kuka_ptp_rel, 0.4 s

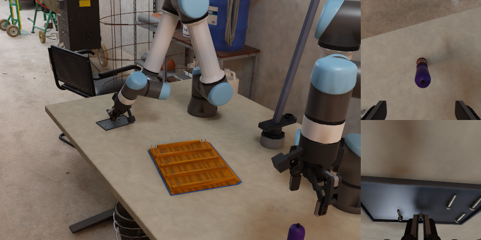R joints -13 21 139 178 123 61, 492 -514 791, 12 -59 -80, 98 20 0, 6. L joints -34 0 97 98 90 -49, 543 581 1056, 1 0 -100, -26 -97 0, 85. Camera 1157 989 1547, -51 -75 -43, -83 55 4

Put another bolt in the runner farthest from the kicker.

R: PTP_REL {A1 0.40, A2 -6.92, A3 0.23, A4 -6.27, A5 -1.27, A6 -1.56}
R: GRIP(6.2)
